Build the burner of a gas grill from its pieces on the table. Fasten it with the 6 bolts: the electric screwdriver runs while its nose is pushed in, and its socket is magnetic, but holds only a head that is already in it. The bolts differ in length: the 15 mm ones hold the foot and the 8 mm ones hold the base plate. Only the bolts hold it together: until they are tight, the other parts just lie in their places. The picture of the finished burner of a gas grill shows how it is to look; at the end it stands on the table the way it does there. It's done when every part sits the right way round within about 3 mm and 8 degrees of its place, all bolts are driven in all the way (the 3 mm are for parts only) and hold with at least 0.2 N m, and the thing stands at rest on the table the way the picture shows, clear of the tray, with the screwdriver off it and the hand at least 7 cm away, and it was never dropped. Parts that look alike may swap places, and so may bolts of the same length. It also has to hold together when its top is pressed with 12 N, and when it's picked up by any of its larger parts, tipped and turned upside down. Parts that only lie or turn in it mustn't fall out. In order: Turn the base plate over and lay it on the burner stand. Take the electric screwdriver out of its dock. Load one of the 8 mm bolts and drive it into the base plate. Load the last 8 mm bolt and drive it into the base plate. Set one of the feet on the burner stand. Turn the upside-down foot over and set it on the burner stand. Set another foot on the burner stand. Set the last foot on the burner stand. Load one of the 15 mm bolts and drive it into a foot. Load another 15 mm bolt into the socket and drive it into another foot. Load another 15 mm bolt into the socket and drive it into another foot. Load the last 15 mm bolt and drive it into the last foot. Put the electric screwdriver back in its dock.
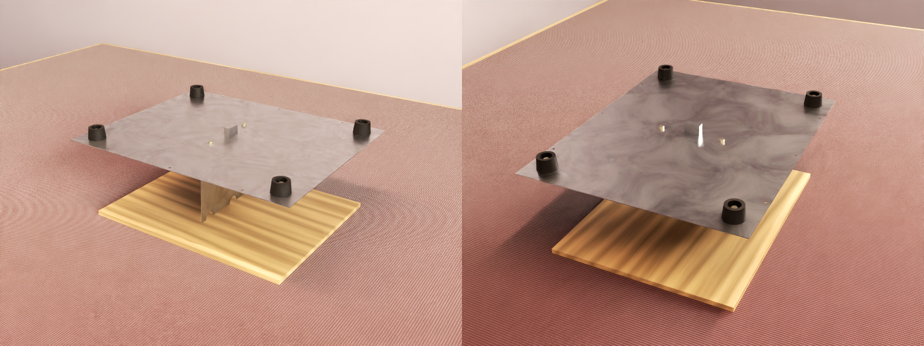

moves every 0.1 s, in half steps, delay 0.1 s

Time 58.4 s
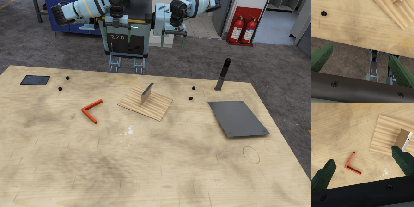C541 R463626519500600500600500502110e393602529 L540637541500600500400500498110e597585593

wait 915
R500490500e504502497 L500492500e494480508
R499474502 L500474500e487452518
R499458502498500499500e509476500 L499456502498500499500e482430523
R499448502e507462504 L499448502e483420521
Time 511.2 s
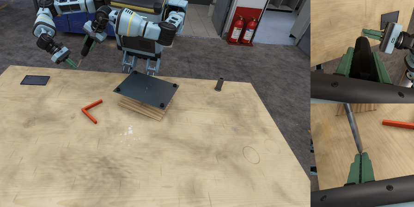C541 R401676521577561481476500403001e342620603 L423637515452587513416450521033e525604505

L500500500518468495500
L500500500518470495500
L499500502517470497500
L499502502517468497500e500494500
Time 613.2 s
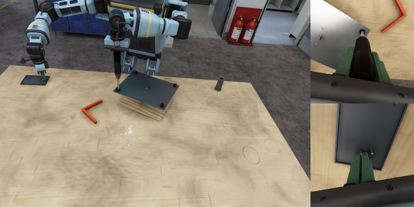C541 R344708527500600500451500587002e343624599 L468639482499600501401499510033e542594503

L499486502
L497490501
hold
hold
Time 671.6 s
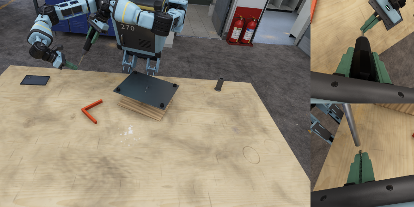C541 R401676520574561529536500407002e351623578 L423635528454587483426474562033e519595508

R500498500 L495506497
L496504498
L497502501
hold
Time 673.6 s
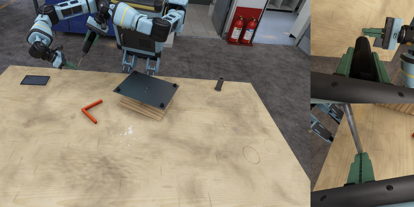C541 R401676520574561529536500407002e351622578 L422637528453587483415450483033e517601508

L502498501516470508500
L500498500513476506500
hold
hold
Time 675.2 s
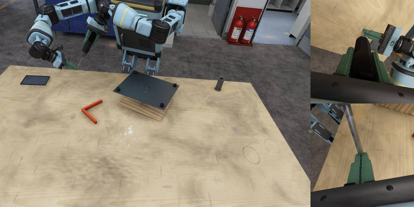C541 R401676520574561529536500407001e351622578 L422637528453586482422450462033e517604508

hold
hold
hold
hold
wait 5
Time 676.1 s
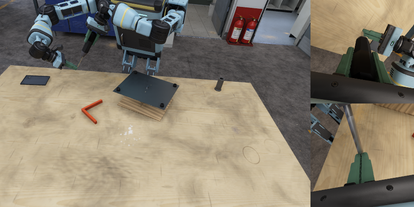C541 R401676520574561529536500407001e351622578 L422637528453586482422450462033e517604508

hold
hold
hold
hold
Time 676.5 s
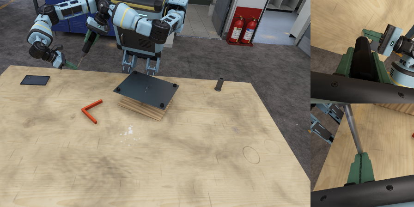C541 R401676520574561529536500407001e351622578 L422637528453586482422450462033e517604508

hold
hold
hold
R502502501500500500514
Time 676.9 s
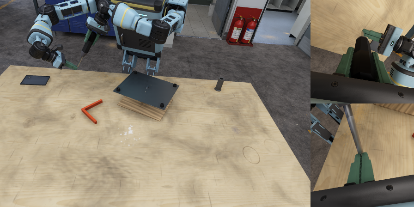C541 R401676520574561529536500407001e351622578 L422637528453586482422450462033e517604508

R502502501500500500508
hold
hold
R498498499 L502496501
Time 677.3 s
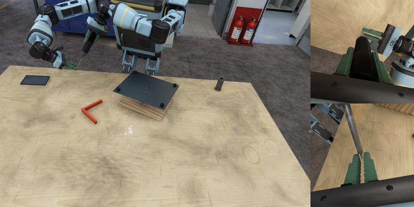C541 R401676520574561529536500407008e351622578 L422637528453586482422450463033e517604508

R495496497 L504492502
R489492495 L508488502
R482490496502504501500 L520482496500502500500
R473490496504508502505 L533478487499506497500
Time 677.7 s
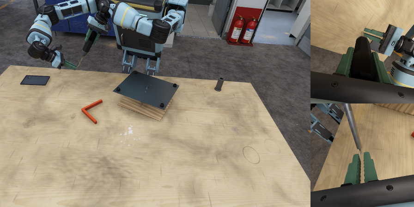C541 R400675519574561529536501407008e351622578 L423636528453587483422450463033e517603508

R466492497506516505500 L548478474498510495500e546484487
R461496499507522508500 L561480461499514493500
R459506502511528510500 L572484448500518491500
R460514505513532511500 L579488443498520490500
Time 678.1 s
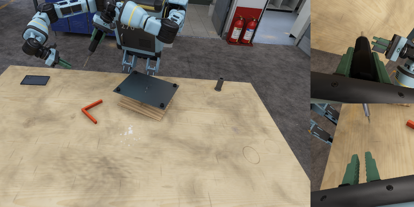C541 R391674519575563520520508402013e349620582 L436632520456589487416455472033e531601504

R459516507514534513500 L580488441496522489500
R458514508514534513500 L579490443496522489500e574496494
R458514508513534511500 L579492443499520488500
R458514508513534511500 L577492442499520488500
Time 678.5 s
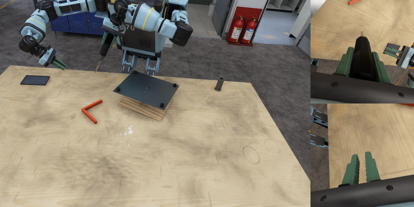C541 R383677520573568510497518402013e346619588 L451630509461592492409460485033e544601503

R456514508512534512500 L577490442496522489500
R458516508514532513500 L576494444496522489500
R458516508514532511500 L575494446499520488500
R459516507513534511500 L573494446499520488500e545492508
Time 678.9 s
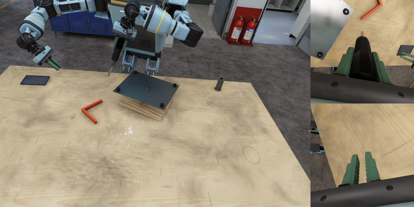C541 R373681522567575498468526409013e343617597 L470629495469595497405470502033e559602503

R458516508512534512500 L575492447496520489500
R461514508514534513500 L575492447496522489500
R459514507514534511500 L576494448499522488500
R459514507513534511500 L573494446499520488500
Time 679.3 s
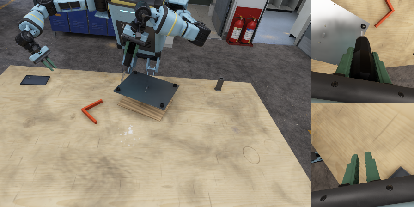C541 R365684523559580490446530422013e343616601 L484628485476597499404477516033e566601505

R459516507512534512500 L572494448496520489500
R458516508514532513500 L573494451496522489500
R456514508514534511500 L573492451498522490500e522488509
R459514507514534511500 L572494448499520488500
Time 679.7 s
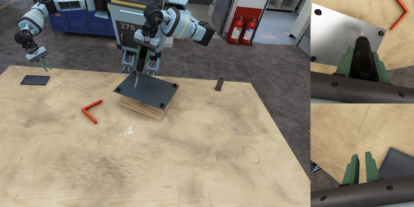C541 R356687525549586485426532441013e342615605 L500627474484599501406485532033e572601507

R459514507512534512500 L571496450497520488500e518480509
R459516507512534512500 L572500453497522488500e520476510
R459514507514534513500 L573496455496522489500
R459514507514534511500 L568498457498520490500
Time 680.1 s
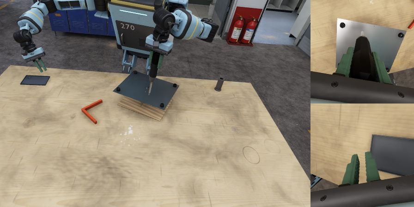C541 R347690526537591483411529465013e341614607 L516627463493600502412493546033e576597509

R457514506513534511500 L558504464498516490500
R459516507513532511500 L544512473499512493500
R458514508514532513500e500492491 L528516485500508496500
R457514510514534513500 L514516494499504497500e505500503
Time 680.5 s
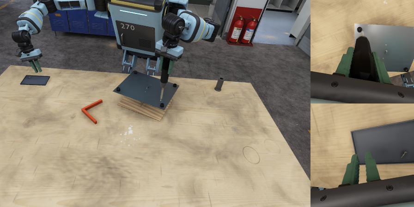C541 R338693527525596485403524491013e341614607 L527629456499600501417499556033e578597510

R458514508514534513500 L505510498
R458516508514534511500 L500504500
R460518509514534511500
R459514507512532512500
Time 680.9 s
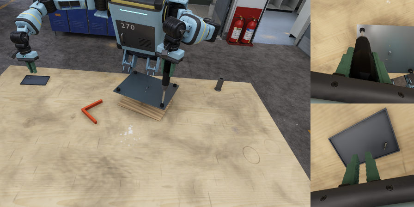C541 R329697529512599490403514519013e342612603 L528632456500600501418500557033e579597510

R462514506512532512500
R466518506513530511500
R471522506509524509500 L500498500
R478524505506516505500
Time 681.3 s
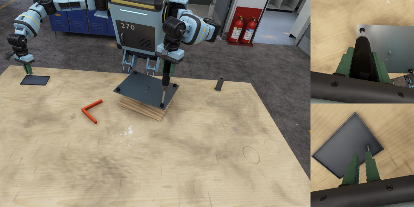C541 R320701530502600498410503543013e343614598 L528632456500600501418500557033e579597510

R486524502505510504500
R496522500
R497516501
R500508500
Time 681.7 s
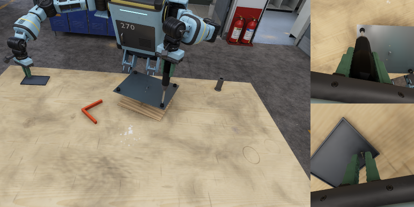C541 R318705531500600500412500547013e344616595 L528632456500600501418500557033e579597510

hold
hold
hold
hold
hold
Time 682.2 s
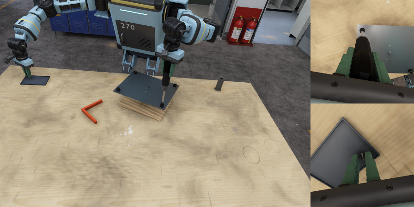C541 R319706531500600500412500547013e344616595 L528632456500600501418500557033e579597510

hold
hold
hold
hold
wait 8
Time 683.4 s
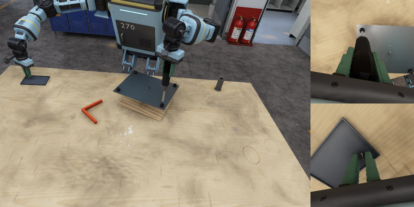C541 R318706531500600500412500547013e344616595 L528632456500600501418500557033e579597510

hold
hold
hold
hold
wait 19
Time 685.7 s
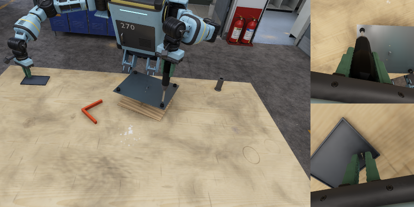C541 R319706531500600500412500547013e344616595 L528632456500600501418500557033e579597510

hold
hold
hold
hold
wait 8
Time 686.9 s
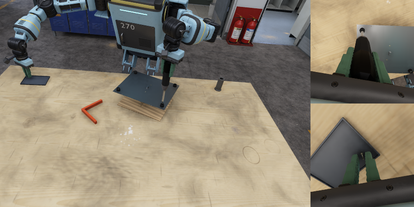C541 R319706531500600500412500547013e344616595 L528632456500600501418500557033e579597510

hold
hold
hold
hold
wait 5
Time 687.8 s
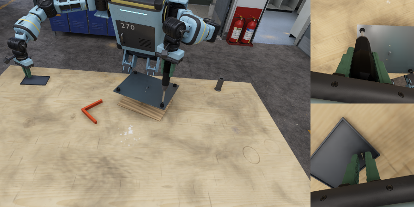C541 R319706531500600500412500547013e344616595 L528632456500600501418500557033e579597510

hold
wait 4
R499504502 L499498502
R499510502 L501502503
R500512500 L502506501
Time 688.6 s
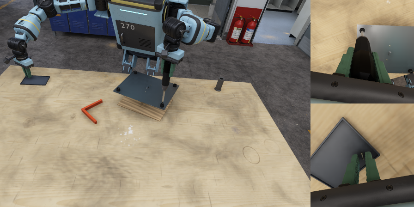C541 R318706531500600500412500547013e344617595 L528632456500600501418500557033e579597510

R500508500 L502508501
R500506500 L500506500
R500504500 L499504502
R500504500 L499502502
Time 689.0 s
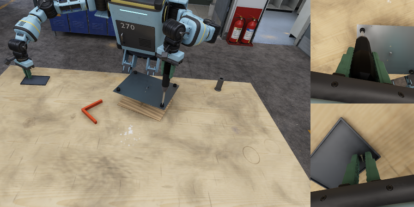C541 R318708531500600500412500547013e344618594 L529634456500600501418500557033e580598510

L500502500
L498500499
hold
L497498501
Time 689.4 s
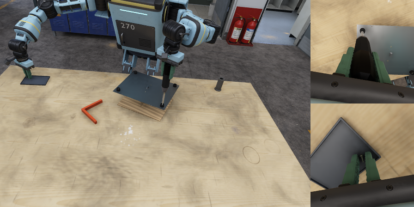C541 R318708531500600500412500547013e345618594 L529635456500600501418500557033e580599510

hold
L500500500
hold
hold
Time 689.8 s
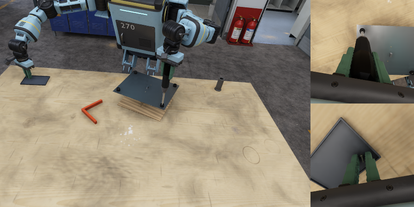C541 R318708531500600500412500547013e345618594 L529635456500600501418500557033e580599510

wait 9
L498498499
L498500499
L497502501
L497504501
L500502500
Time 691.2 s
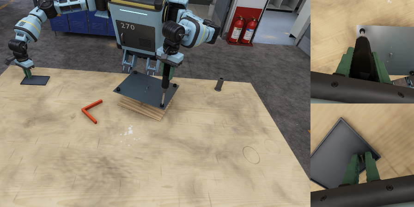C541 R318708531500600500412500547013e345618594 L528636456500600501418500557033e580600510

L500502500
hold
L499500497
hold
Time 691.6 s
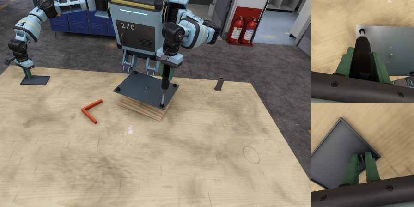C541 R318708531500600500412500547013e345618594 L528637456500600501418500557033e580600510

L502498501
L503500504
L498500504
L494500504
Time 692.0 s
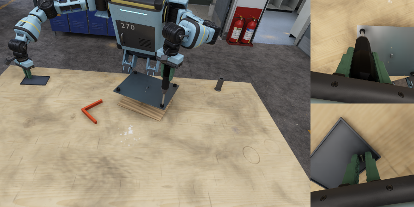C541 R318708531500600500412500547013e345618594 L529637456500600500418500557033e581600510

L495500497
L501498494
L502500496
L501500503
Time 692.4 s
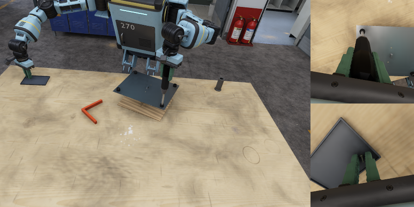C541 R318708531500600500412500547013e345618594 L528637456501600501418500557033e580600510

L499502502
L500504500
L500506500
L500508500
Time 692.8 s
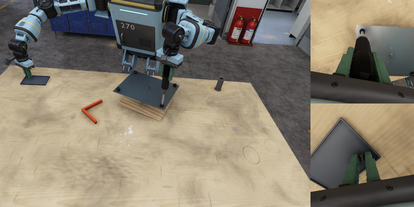C541 R318708531500600500412500547013e345618594 L529637456500600501418500557033e580600510

hold
L500506500
hold
hold
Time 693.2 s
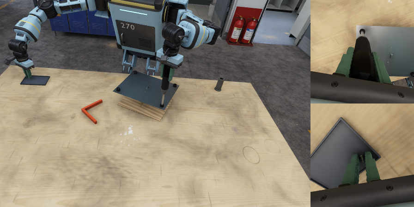C541 R318708531500600500412500547013e345618594 L529638456500600501418500557033e581600510

L500506500
L497506501
L498506499
hold
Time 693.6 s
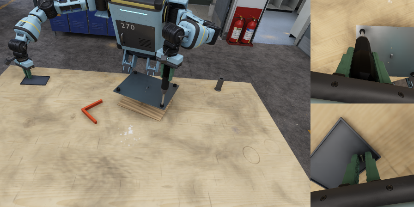C541 R318708531500600500412500547013e345618594 L528638456500600500418500557033e581601510

L499506497
hold
L501506498
L502506501
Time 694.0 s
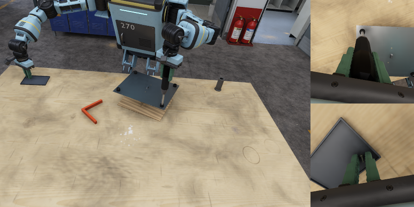C541 R318708531500600500412500547013e345618594 L528638456501600501418500557033e580601510

hold
hold
L500506500
hold
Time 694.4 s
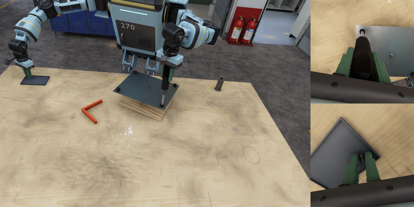C541 R318708531500600500412500547013e345618594 L529638456500600500418500557033e581601510

L498508499
hold
hold
hold
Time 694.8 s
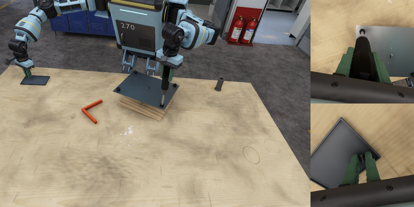C541 R318708531500600500412500547013e345618594 L528638456500600501418500557033e580601510

hold
hold
hold
hold
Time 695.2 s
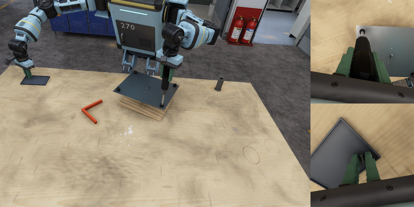C541 R318708531500600500412500547013e345618594 L528638456500600501418500557033e580601510

hold
hold
L500506500
hold
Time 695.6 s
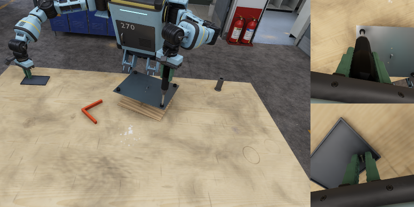C541 R318708531500600500412500547013e345618594 L528638456500600501418500557033e580601510

hold
hold
hold
L500506500
